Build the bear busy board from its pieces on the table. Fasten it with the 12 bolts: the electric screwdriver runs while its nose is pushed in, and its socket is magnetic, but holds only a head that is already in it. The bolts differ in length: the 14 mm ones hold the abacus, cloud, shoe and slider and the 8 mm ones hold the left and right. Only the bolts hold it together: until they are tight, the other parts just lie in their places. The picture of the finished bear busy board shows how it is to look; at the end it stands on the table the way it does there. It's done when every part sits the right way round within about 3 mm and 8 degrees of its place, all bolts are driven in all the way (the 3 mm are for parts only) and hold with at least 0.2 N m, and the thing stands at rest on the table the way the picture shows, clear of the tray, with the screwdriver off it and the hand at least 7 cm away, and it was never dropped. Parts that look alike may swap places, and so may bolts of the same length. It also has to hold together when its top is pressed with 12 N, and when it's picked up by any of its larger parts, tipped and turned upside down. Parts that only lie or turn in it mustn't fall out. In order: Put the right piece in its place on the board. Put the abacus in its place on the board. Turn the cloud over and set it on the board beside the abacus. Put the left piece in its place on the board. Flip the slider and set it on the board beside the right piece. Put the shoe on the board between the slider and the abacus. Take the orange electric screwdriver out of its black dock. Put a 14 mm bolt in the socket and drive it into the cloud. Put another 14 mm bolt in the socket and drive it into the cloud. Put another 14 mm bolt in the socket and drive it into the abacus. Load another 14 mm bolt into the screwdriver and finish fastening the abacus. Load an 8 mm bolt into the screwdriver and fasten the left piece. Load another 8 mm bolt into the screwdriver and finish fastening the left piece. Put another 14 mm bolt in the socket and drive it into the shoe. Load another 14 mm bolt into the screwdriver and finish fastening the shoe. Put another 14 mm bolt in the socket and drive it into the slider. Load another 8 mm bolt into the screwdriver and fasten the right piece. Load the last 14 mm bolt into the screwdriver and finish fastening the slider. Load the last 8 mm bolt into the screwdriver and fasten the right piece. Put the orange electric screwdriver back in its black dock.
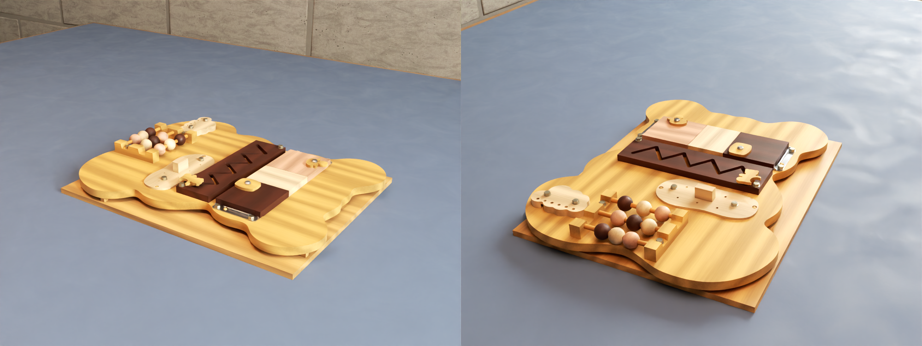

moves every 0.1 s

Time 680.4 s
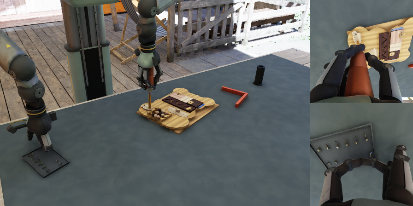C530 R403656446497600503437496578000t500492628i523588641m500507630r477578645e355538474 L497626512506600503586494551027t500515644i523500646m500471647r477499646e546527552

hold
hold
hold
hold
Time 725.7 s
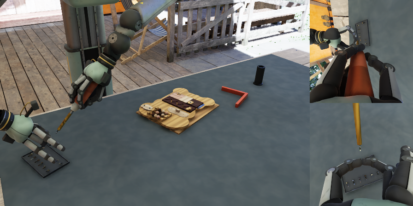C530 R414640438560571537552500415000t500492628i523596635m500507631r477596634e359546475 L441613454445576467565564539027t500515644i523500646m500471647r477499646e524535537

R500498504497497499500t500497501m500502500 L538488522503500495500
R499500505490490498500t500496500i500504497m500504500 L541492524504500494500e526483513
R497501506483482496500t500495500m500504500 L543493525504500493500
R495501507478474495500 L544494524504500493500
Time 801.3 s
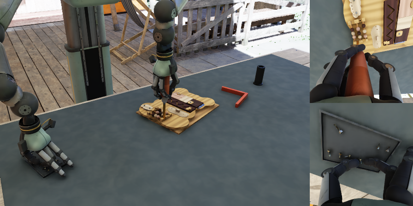C530 R405660430501600499594499467010t500485628i523603629m500513630r477602629e361564485 L512626491506600502586494551027t500515644i523500646m500471647r477499646e542525547

R496500503t500495503
R497498503
R498496503
R499494502t500501500
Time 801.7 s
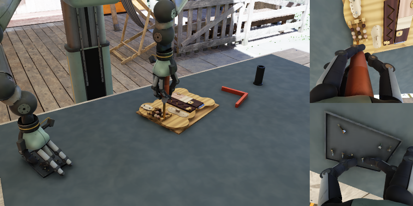C530 R404659430500600500594499467017t500481631i523603629m500516634r477602629e360564485 L512626491506600502586494551027t500515644i523500646m500471647r477499646e542525547

Rt500503498m500499499
Rm500498497
Rm500497497
Rt500502499
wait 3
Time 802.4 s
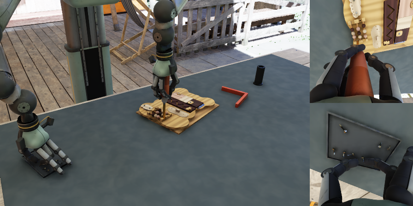C530 R404659430500600500594499467011t500485629i523603629m500514631r477602629e360563485 L512626491506600502586494551027t500515644i523500646m500471647r477499646e542525547

hold
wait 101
R502497500500496500500t500501500m500498499
R505495499500485500500t500501499i500499501m500496498r500499501
R506494498500480501500t500503498i500496503m500493496r500496504
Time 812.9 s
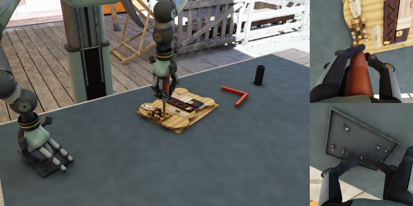C530 R405657429500600500598500481008t500485629i523602629m500511630r477602629e360563484 L512626491506600502586494551027t500515644i523500646m500471647r477499646e542525547

R504496499500487501500t500503498i500493506m500494497r500494505
Rt500501501i500501499m500502502r500501499
Rm500504503
hold
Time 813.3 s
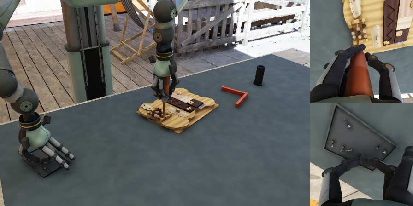C530 R405657429500600500599500488006t500487629i523601630m500511630r477601630e361562483 L512626491506600502586494551027t500515644i523500646m500471647r477499646e542525547

hold
Rm500501500
hold
Lr500501500
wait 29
R500501502
R500505502501500500500
R500508503
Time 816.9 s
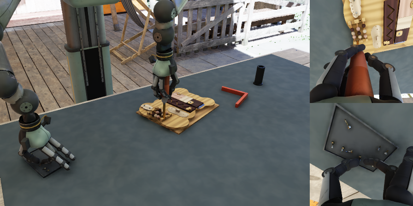C530 R405658429500600500599500488008t500487629i523602629m500512631r477602629e362562483 L512626491506600502586494551027t500515644i523500646m500471647r477499646e542525547

R501508502
R501508502
R501507501
R500508501t500499501
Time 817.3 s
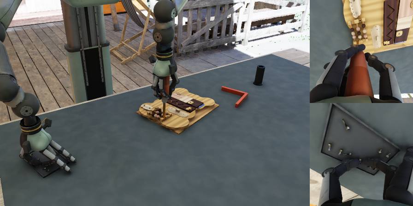C530 R405661430500600500599500488006t500487628i523602629m500511629r477602629e363563483 L512626491506600502586494551027t500515644i523500646m500471647r477499646e542525547

hold
R500506502500500500500t500498502m500502502
Rt500500501i500499501m500499501r500499501
Rt500502500i500495504m500496499r500495504
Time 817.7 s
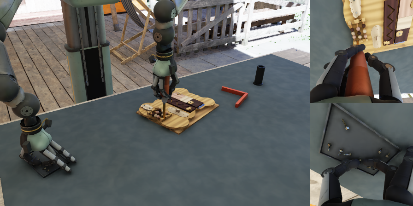C530 R405661430500600500599500488006t500487627i523602629m500511628r477602629e363563483 L512626491506600502586494551027t500515644i523500646m500471647r477499646e542525547

R499506502i500494505r500494505
R499506502i500494505r500494505
Rt500502501i500494505m500498500r500494505
R499506502i500494505m500498500
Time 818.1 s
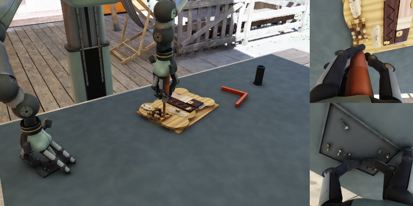C530 R406661429501600500599499488000t500489625i523599632m500507627r477599632e363563484 L512626491506600502586494551027t500515644i523500646m500471647r477499646e542525547

Ri500494505r500494505
Rt500501502i500494505r500494505
Ri500493505m500498500r500493505
Ri500491506r500492506
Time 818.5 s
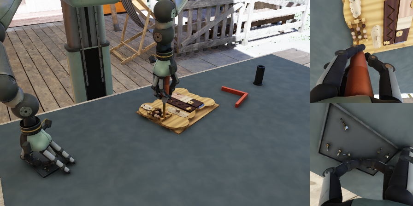C530 R406661429502600500599498488000t500490625i523598633m500506627r477598633e363563484 L512626491506600502586494551027t500515644i523500646m500471647r477499646e542525547

Rt500501501i500492506r500492506
Ri500494505r500494505
Rt500502501
Ri500493505m500498500r500492506
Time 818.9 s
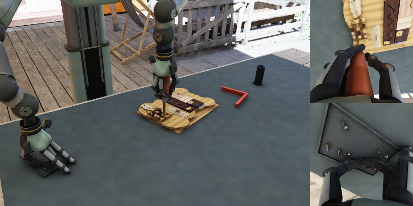C530 R406661429502600500599498488000t500490626i523597634m500506627r477597634e363563484 L512626491506600502586494551027t500515644i523500646m500471647r477499646e542525547

Ri500492506r500492506
hold
Rm500497499
R497506503
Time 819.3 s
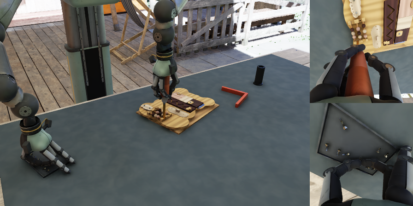C530 R406661429503600500599497488000t500491626i523595635m500506628r477596635e362563484 L512626491506600502586494551027t500515644i523500646m500471647r477499646e542525547

R497503503
R497500503
R497495502t500502500m500496498
R498491502
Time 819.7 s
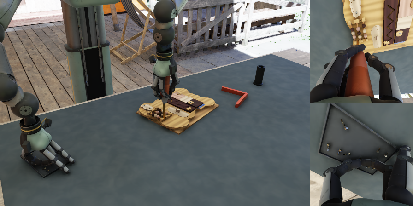C530 R406660429502600500599498488000t500491627i523593637m500506628r477593637e362563484 L512626491506600502586494551027t500515644i523500646m500471647r477499646e542525547

R499487502
R499487502t500503499m500496498
R500492502
hold
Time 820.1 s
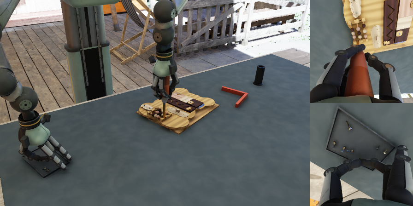C530 R405656430500600500599500488000t500492627i523589640m500506629r477589640e361562483 L512626491506600502586494551027t500515644i523500646m500471647r477499646e542525547

Rm500495498
hold
hold
Rt500503499
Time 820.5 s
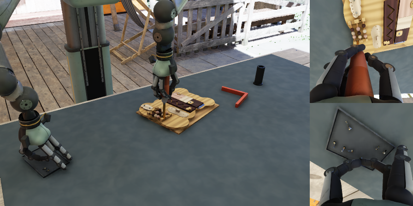C530 R405656430500600500599500488000t500492627i523589640m500506629r477589640e361562483 L512626491506600502586494551027t500515644i523500646m500471647r477499646e542525547

hold
Rt500502499i500502499m500496498r500501499
Ri500503498r500503498
hold
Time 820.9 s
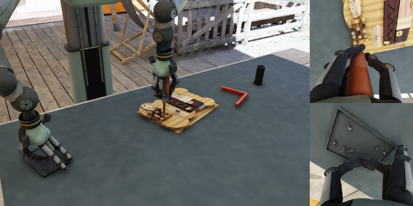C530 R405656430500600500599500488000t500492628i523590640m500506629r477588640e361562483 L512626491506600502586494551027t500515644i523500646m500471647r477499646e542525547

Ri500503498r500504497
Rr500503498
hold
Ri500501499
Rt500502499
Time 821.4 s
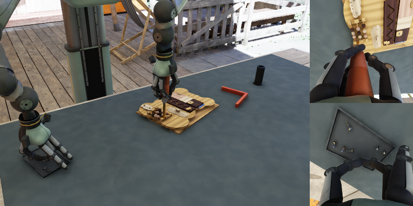C530 R405656430500600500599500488000t500492628i523592638m500505629r477592638e361562483 L512626491506600502586494551027t500515644i523500646m500471647r477499646e542525547

Rr500501499
hold
hold
hold
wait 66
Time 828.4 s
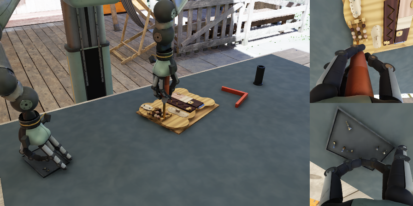C530 R405656430500600500599500488000t500492628i523589640m500505629r477590640e361562483 L512626491506600502586494551027t500515644i523500646m500471647r477499646e542525547

R500493501 L501501502
R500482500 L501495502e499495498
R501475501501503498500e494489494 L500489502e499487497
R503475504503507495500e491487493 L500483502e499481496
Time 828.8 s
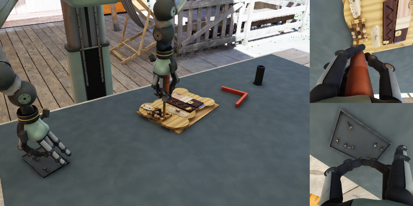C530 R406650430501600501599499486000t500492628i523589640m500505629r477589640e358559482 L512624491506600503586494551027t500515644i523500646m500470647r477499646e542523547

R504478507506511492500e491487494 L499473502e500472497
R506482509509516489500e493487495 L497465502e499464498
R508487511512520487500e494488496 L490466499498500503500e498469499
R509489510514522486500e495488496 L480476492496500506500
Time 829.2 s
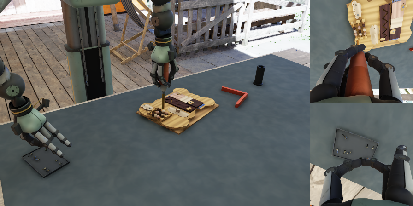C530 R409642433518598511592487463000t500492628i523589640m500505629r477589640e353553481 L510611491505600501586496551027t500515644i523500646m500471647r477499646e542509547

R509490511517523486500e497489495 L471486486495500509500
R510491510519522487500t500502500e500491494 L463494483494500511500
R509492510520521488500e503493494 L459498480492500512500
R509491511521521488500e505494495 L458497478492500513500
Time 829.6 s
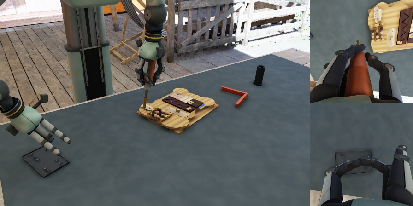C530 R414639437543587526571486431000t500492628i523589640m500505630r477589640e351549479 L494608483489599492585513551027t500515644i523500646m500471647r477499646e541511546

R509491512521519490500m500495497e509495495 L459497477492499513500
R509492510519515492500e513498494 L459499479492500513500
R507494507514510494500t500502499 L458499479491500513500
L459497478492500513500
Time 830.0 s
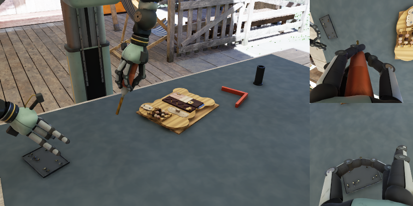C530 R417635440560572536552499415000t500493628i523589640m500505630r477589640e354548478 L475608472471594481580535548027t500515644i523500646m500471647r477499646e539518544

R501498503501501499500 L458496478492500513500e489517493
R500499503 L457497479491500513500
L457498480492500513500
L460500481492500512500
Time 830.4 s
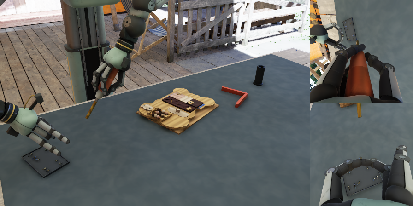C530 R418635441561571536551500414000t500493628i523589640m500505630r477589640e354548478 L455607462453584471571555543027t500515644i523500646m500471647r477499646e534526541

L467502482493499510500e484518493
L475507486496500507500
L482509490497500503500
L485511492498500501500
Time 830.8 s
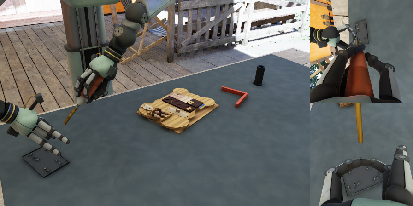C530 R418635441561571536551500414000t500493628i523589640m500505630r477589640e354548478 L443610455445576466565565540027t500515644i523500646m500471647r477499646e527533538

L490508495
L496503499
hold
hold
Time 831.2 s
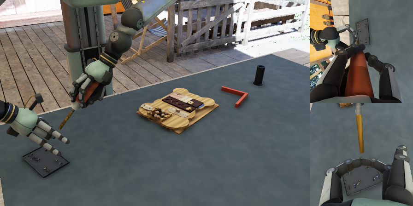C530 R418635441561571536551500414000t500493628i523589640m500505630r477589640e354548478 L440613453445576466565565539027t500515644i523500646m500471647r477499646e524535537

L500498502
hold
hold
hold
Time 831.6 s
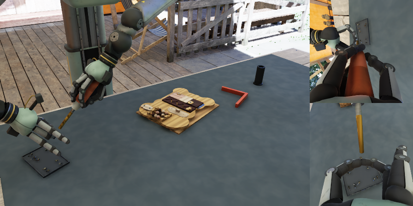C530 R418635441561571536551500414000t500493628i523589640m500505630r477589640e354548478 L440613453445576466565565539027t500515644i523500646m500471647r477499646e523535537

hold
hold
L501498502
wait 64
L497498502
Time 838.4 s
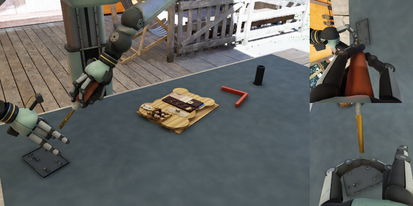C530 R418635441561571536551500414000t500493628i523591639m500505630r477591639e354548478 L440613453445576465565565539027t500515644i523500646m500471647r477499646e524535537

L493498501
L494498501
R500498502 L497499500
L500500501
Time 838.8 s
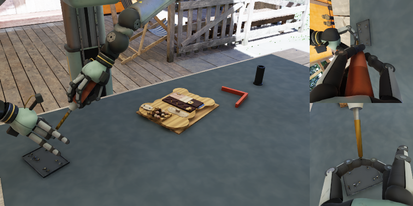C530 R417635440561571536551500414000t500493628i523591639m500505630r477591639e354548478 L438613453445576465565565539027t500515644i523500646m500471647r477499646e522535536

L500500502
L500500501
L499500501
L498500501
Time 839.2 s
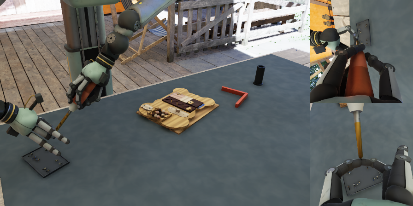C530 R417635440561571536551500414000t500493628i523591639m500505630r477591639e354548478 L438614453445576465565565539027t500515644i523500646m500471647r477499646e521536536

L497501500
L497501500
L497501500
L497501500
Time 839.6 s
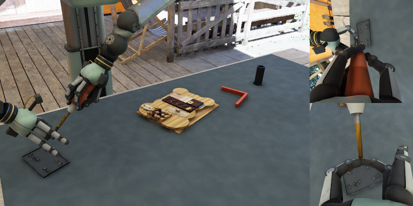C530 R417636440561571536551500414000t500493628i523591639m500505630r477591639e354548478 L437615452445576466565565539027t500515644i523500646m500471647r477499646e520536536

L497501500
L498501501
L498502501
hold
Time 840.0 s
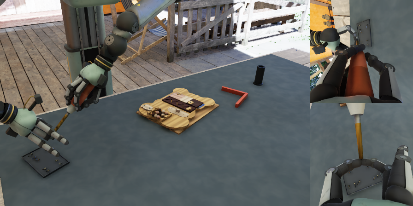C530 R417636440561571536551500414000t500493628i523591639m500506630r477591639e354548478 L436615452444576465565565539027t500515644i523500646m500471647r477499646e519537536

L498501501
Ri500501499m500494495r500501499
Rm500494496
hold
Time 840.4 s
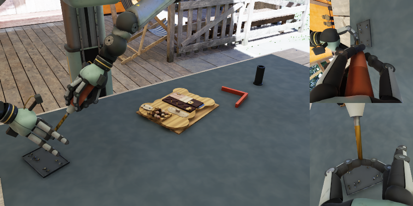C530 R417636440561571536551500414000t500492628i523589640m500506630r477589640e354548478 L436615452444576466565565539027t500515644i523500646m500471647r477499646e519537536

Ri500502499r500502499
R503496503500500500500 L500499502
Rt500503499i500502498r500502498 L502498502
Ri500500499r500500499 L503496502
